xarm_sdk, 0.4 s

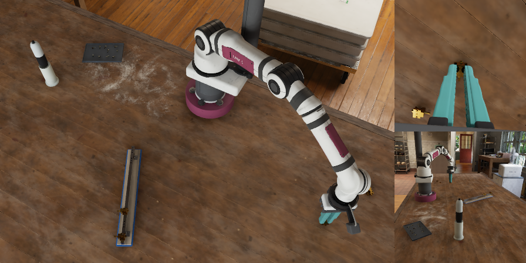R 239 497 783, 0 0 -100, 53 -85 0, 11. Camera 763 382 1848, -48 -27 -84, -49 87 -1
arm.set_servo_cartesian([238.7, 497.1, 783.3, -179.8, 0.1, 31.9])
arm.set_gripper_position(114)

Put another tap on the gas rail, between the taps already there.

arm.set_servo_cartesian([253.3, 474.3, 808.0, -180.2, -0.1, 18.5])
arm.set_gripper_position(0)
